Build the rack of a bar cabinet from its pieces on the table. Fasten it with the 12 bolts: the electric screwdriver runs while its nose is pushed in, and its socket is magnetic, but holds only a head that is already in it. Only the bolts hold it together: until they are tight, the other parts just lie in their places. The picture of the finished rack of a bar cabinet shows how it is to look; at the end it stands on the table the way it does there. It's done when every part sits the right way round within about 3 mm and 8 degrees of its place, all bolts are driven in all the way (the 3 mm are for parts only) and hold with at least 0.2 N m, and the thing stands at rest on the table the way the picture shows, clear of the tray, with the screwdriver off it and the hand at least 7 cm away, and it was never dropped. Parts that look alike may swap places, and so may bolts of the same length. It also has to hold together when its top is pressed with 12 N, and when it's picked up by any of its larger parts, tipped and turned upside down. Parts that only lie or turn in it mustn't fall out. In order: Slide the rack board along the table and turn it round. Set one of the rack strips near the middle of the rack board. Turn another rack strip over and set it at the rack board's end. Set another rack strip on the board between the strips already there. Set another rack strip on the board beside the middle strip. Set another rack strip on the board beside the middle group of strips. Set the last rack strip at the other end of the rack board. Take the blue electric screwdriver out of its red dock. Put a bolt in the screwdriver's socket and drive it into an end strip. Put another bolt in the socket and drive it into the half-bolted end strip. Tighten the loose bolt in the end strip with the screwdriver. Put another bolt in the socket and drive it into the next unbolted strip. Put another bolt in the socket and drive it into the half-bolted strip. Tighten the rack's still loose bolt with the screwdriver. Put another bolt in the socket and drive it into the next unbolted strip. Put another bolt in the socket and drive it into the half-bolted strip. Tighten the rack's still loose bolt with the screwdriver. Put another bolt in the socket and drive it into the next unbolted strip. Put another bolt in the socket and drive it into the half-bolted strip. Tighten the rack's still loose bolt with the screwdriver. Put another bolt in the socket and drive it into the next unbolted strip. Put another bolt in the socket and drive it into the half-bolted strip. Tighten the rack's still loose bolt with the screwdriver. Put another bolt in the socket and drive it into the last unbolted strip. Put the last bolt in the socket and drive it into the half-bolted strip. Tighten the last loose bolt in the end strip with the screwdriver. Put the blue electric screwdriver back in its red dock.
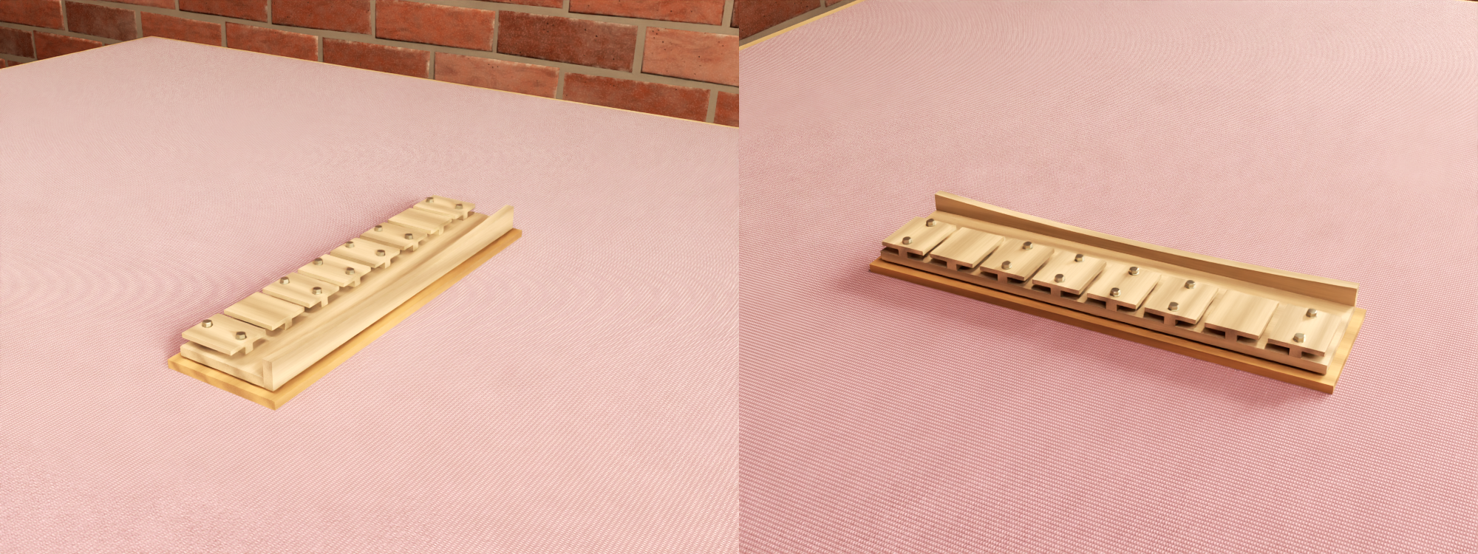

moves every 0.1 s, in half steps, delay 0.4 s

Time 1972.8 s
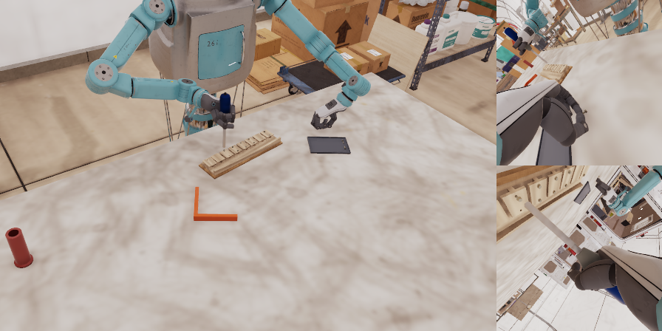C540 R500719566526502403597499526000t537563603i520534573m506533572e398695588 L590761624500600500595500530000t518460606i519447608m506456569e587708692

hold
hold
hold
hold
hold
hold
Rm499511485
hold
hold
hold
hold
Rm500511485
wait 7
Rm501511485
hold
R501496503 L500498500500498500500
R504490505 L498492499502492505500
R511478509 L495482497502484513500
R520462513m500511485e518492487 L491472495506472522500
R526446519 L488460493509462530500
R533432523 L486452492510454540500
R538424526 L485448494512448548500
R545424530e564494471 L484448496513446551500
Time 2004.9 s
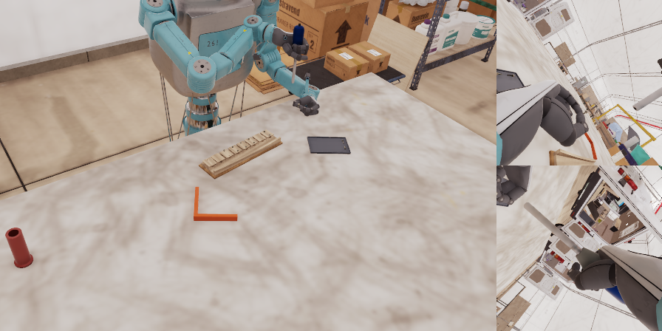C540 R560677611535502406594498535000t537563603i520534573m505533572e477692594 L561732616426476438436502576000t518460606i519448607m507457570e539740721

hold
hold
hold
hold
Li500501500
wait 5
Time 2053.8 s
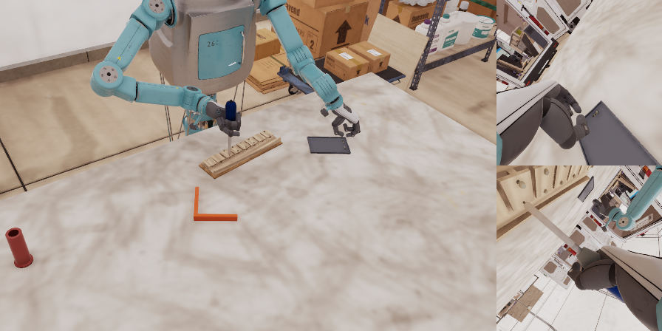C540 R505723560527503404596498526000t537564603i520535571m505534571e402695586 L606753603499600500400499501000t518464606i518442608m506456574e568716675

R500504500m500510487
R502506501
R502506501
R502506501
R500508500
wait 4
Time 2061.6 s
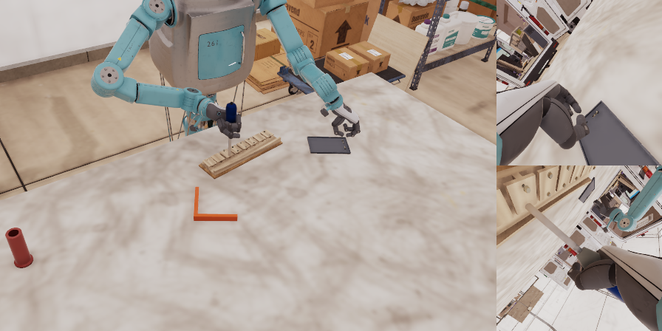C540 R505724560527504404596498527000t536563603i520535571m506534571e403696586 L606753603499600500400499501000t518464606i518442608m506456574e568716675

R518500505497500514500
R524502506494500519500e530496487
R527502508494500524500
R532504509494500527500
R534506509493500528500
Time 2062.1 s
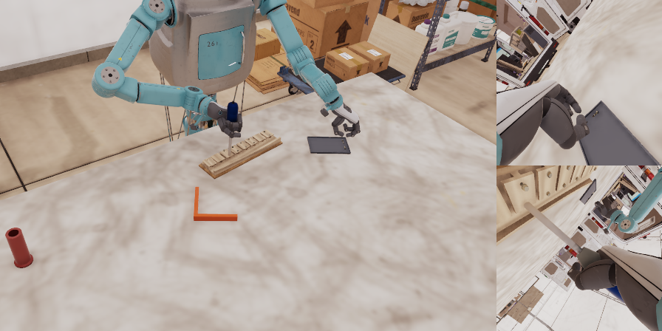C540 R507724561527503404596502527000t537563603i520535571m505534571e404696585 L606753603499600500400499501000t518464606i518442608m506456574e568716675

R535508510491500529500
R534508509492500527500
R529508509494500527500
R524506506495500522500
R520502504495500518500
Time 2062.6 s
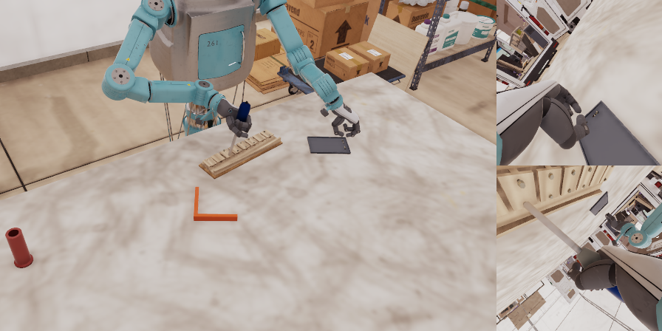C540 R514725563526503404593525526000t537563603i520535571m505534571e414695582 L606753603499600500400499501000t518464606i518442608m506456574e567715675

R512496502499502511500
R502492501501500503500
R491488500505500491500e488492498
R482482495507500483500
R474482493508500477500
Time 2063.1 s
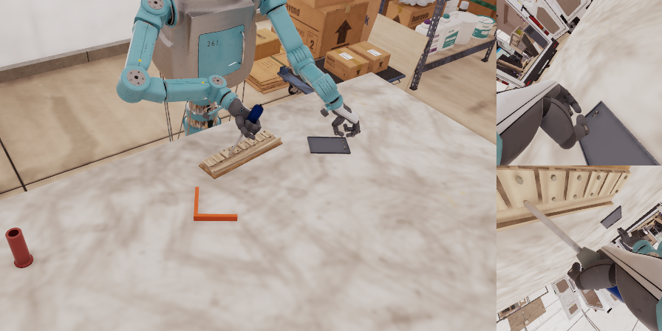C540 R521727565526502403585546524000t537563603i520535571m506534571e425695580 L606753603499600500400499501000t518464606i518442608m506456574e567715675

R468484491508500473500
R462486490509500468500
R460488489509500466500
R462490490509500468500
R464492494508500470500
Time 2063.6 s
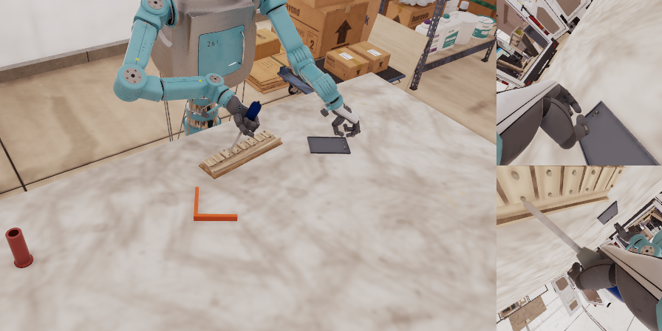C540 R519723564526503403589538525000t537563603i520535571m506534571e421694579 L606753603499600500400499501000t518464606i518442608m506456574e567715675

R464494503506500476500
R464494512506500481500e464494515
R466494516505500487500
R471496518502500492500
R481500514
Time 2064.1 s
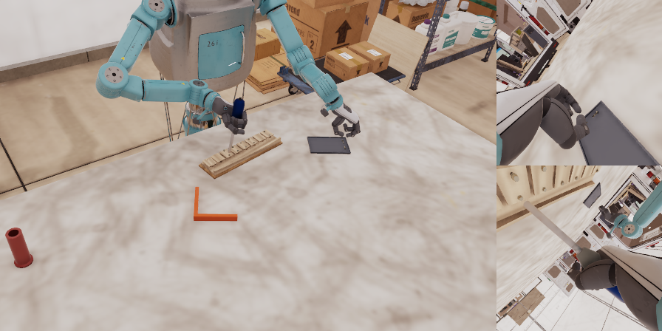C540 R509721562526503404596509526000t537563603i520535571m506534571e406695584 L606753603499600500400499501000t518464606i518442608m506456574e567715675

R490500510
R497502505
hold
Ri502511484
R500500500
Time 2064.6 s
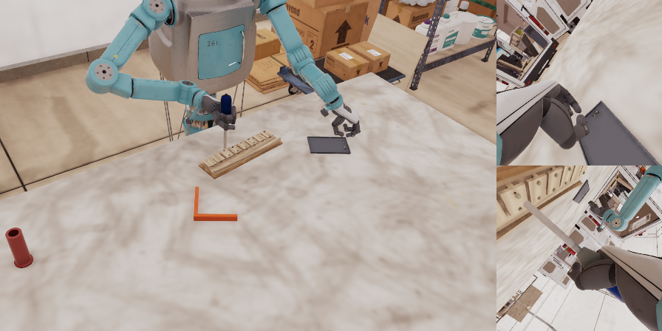C540 R501720565527503404596497527000t537563603i520535571m506534571e398694587 L606753603499600500400499501000t518464606i518442608m506456574e567715675

hold
hold
hold
Rm500510487
hold
hold
hold
hold
hold
hold
hold
hold
hold
hold
hold
hold
Rm500510486
hold
hold
hold
hold
hold
hold
hold
hold
hold
hold
hold
hold
hold
hold
hold
hold
Rm500510487
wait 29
Ri503512485
hold
hold
hold
hold
Ri502511484
hold
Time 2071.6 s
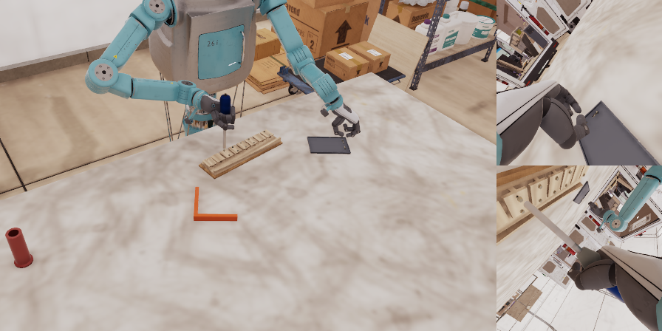C540 R500720566527502404596498527000t537563603i520535571m506534571e398694588 L606753603499600500400499501000t518464606i518442608m506456574e567715675

Rm500511488
hold
hold
hold
hold
hold
hold
hold
Rm500510487
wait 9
Rm499510486
hold
hold
Ri502511484
Rm500510487
hold
hold
hold
hold
hold
hold
Rm501510487
hold
hold
hold
hold
hold
hold
hold
Rm500510487
Ri501511484
hold
hold
Rt498502499
Rm500510487
hold
Ri502511484
hold
hold
hold
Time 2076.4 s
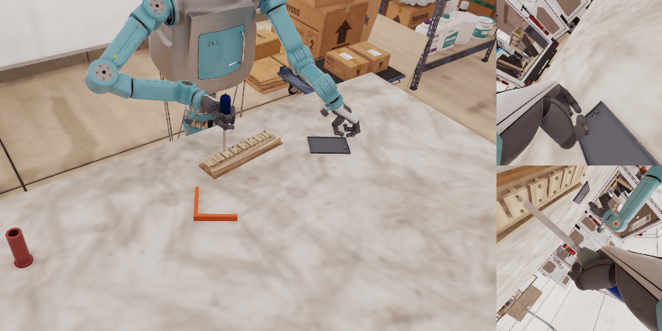C540 R500720566527502404596498527000t536563603i520535571m505534571e398694588 L606753603499600500400499501000t518464606i518442608m506456574e567715675

hold
hold
Ri503511483
hold
hold
hold
hold
hold
Ri502511484
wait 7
R500500500
R500502500
R500504500
R500504500
R500504500
R500504500
hold
R500502500
R500504500
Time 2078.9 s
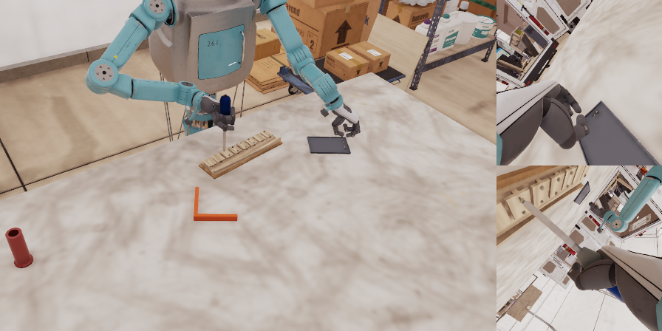C540 R500721566527502404596498527000t536563603i520535571m506534571e398695588 L606753603499600500400499501000t518464606i518442608m506456574e567715675

R498504499
R498504499
R498506499
R500508500
R500508500
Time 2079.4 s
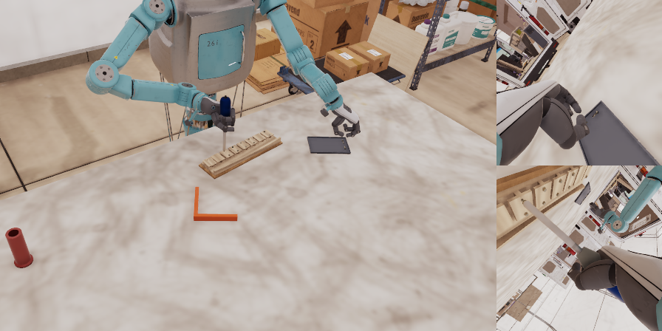C540 R501722566527502404596498527000t536563603i520535571m506534571e398695588 L606753603499600500400499501000t518464606i518442608m506456574e567715675

R500508500
R499508502
R499508502
hold
R500506500
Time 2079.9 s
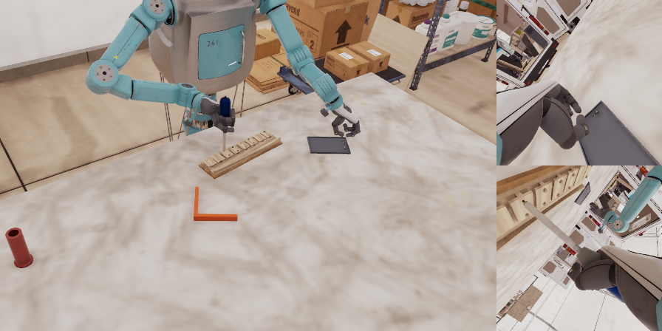C540 R500723565527503404596497527000t536563603i520535571m505534571e398695588 L606753603499600500400499501000t518464606i518442608m506456574e567715675

hold
hold
R499506502
hold
R499508502
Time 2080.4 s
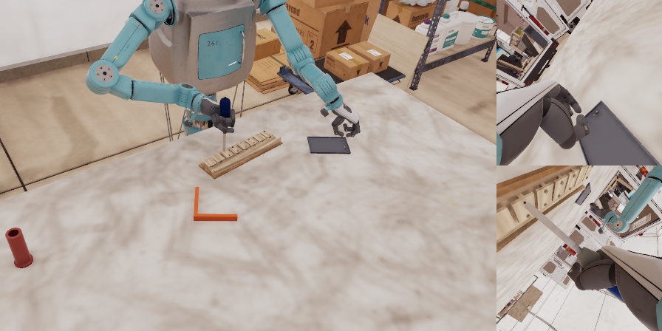C540 R500723565527503404596497527000t536563603i520535571m505534571e398695588 L606753603499600500400499501000t518464606i518442608m506456574e567715675

hold
hold
hold
R500508500
hold
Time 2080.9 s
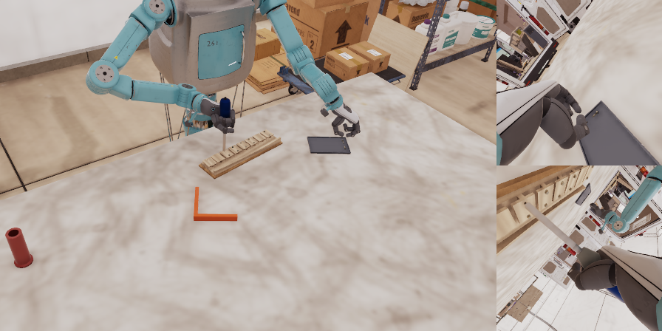C540 R500723565527503404596497527000t536563603i520535571m505534571e398695588 L606753603499600500400499501000t518464606i518442608m506456574e567715675

hold
R499506502
R499508502
hold
R499508502m500510487
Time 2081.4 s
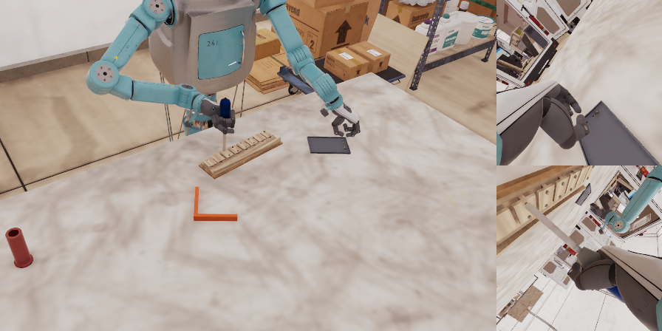C540 R501724565527503404596497527000t536563603i520535571m505534571e399696588 L606753603499600500400499501000t518464606i518442608m506456574e567715675

hold
hold
hold
R499508502
hold
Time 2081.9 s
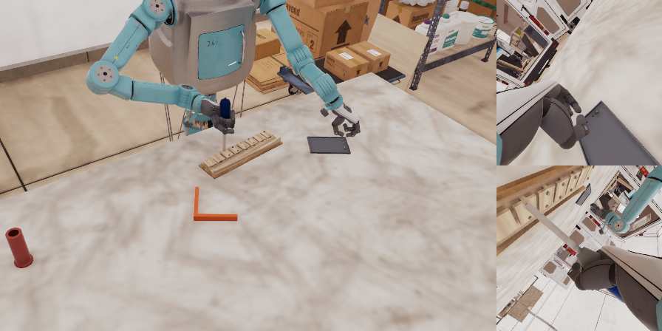C540 R500724565527503404596497527000t536563603i520535571m505534571e398696588 L606753603499600500400499501000t518464606i518442608m506456574e567715675

hold
hold
hold
hold
hold
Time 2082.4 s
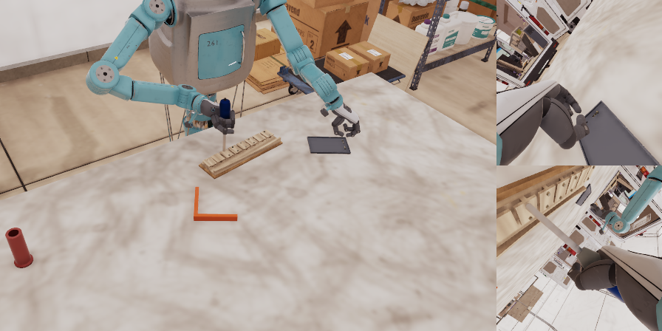C540 R500724565527503404596497527000t536563603i520535571m505534571e398696588 L606753603499600500400499501000t518464606i518442608m506456574e567715675

hold
hold
hold
hold
hold
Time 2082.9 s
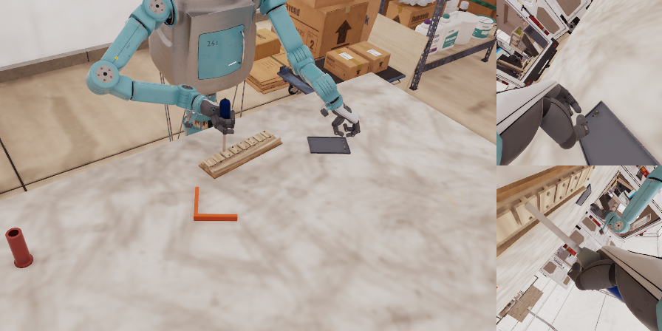C540 R500724565527503404596497527000t536563603i520535571m505534571e399696588 L606753603499600500400499501000t518464606i518442608m506456574e567715675

hold
hold
hold
hold
hold
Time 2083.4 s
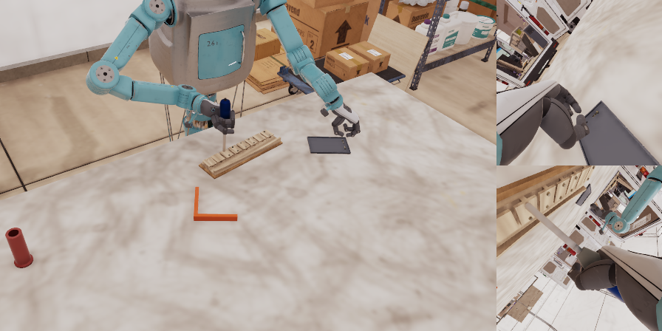C540 R500724565527503404596497527000t536563603i520535572m505533570e398696588 L606753603499600500400499501000t518464606i518442608m506456574e567715675

Rm501511488
hold
hold
Rm500511489
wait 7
R500504500
hold
R503500502498500503500m500510487
R507500504496500507500i503511483
R510500506497500510500
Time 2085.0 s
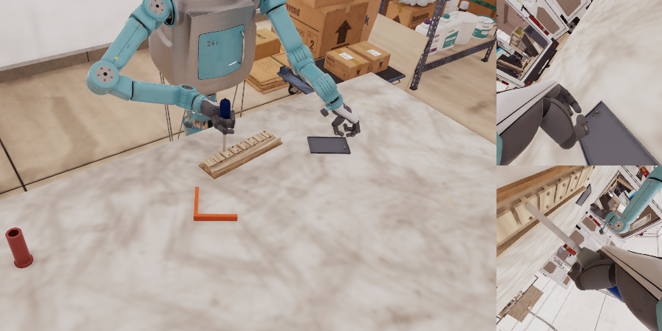C540 R500724565527503404596497527000t536563603i520535572m505534571e399696588 L606753603499600500400499501000t518464606i518442608m506456574e567715675

R517500507497500514500
R521500507494500519500
R527502508494500524500e537502484
R532504509493500526500
R534506509493500528500
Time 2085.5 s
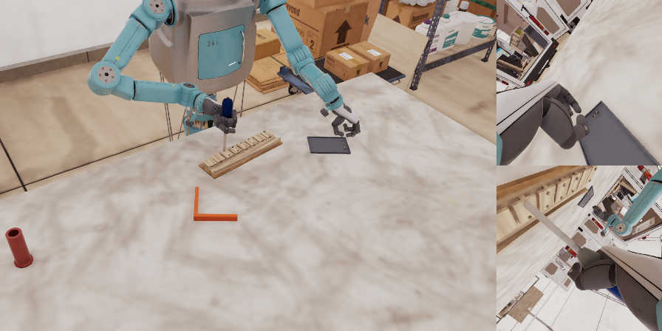C540 R502724566527503404596503527000t536563603i520535571m505534571e400696588 L606753603499600500400499501000t518464606i518442608m506456574e567715675

R534508509493500528500
R533508511493500528500
R529510509494500527500
R525508509495500522500i502511483
R519504506497500519500e537494491
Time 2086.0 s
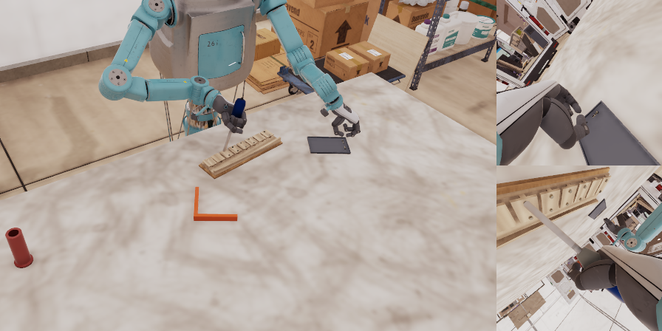C540 R510725568526503403593527526000t536563603i520535571m505534571e409697584 L606753603499600500400499501000t518464606i518442608m506456574e567715675

R511498504498500512500
R503492499501500503500
R492488498504500493500
R484482496506500485500
R476480494507500479500m500510486
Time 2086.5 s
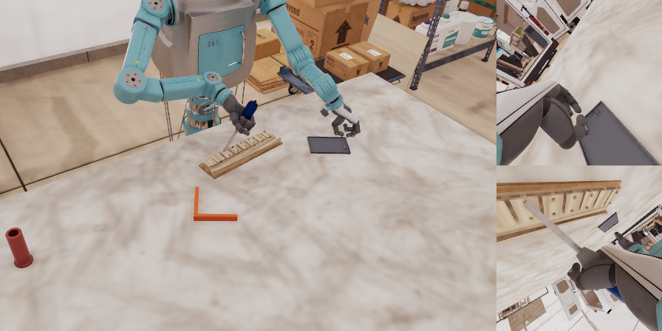C540 R517727570526502403585547524000t536563603i520535571m505534571e421697581 L606753603499600500400499501000t518464606i518442608m506456574e567715675

R470482492508500473500
R466486491509500468500
R464488491509500468500
R462490490510500469500
R463492489509500471500e453490515
